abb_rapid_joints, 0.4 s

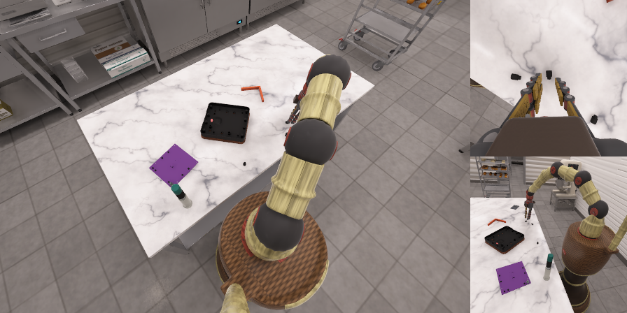R joints 60 49 26 61 12 46 -109, 421 -596 56, 12 10 -99, 64 -77 0, 30. Torso joints 269. Base. Camera 27 141 983, 38 -30 -88, -62 -78 0
MoveAbsJ [60.2,49.2,26.0,60.8,12.5,45.8,-109.0], vmax, fine, tool0;
g_MoveTo 30.1;
Set_torso [268.6];
Set_base [0.0,0.0,0.0];

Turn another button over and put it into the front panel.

MoveAbsJ [60.3,50.2,25.9,60.1,13.6,46.1,-109.9], vmax, fine, tool0;
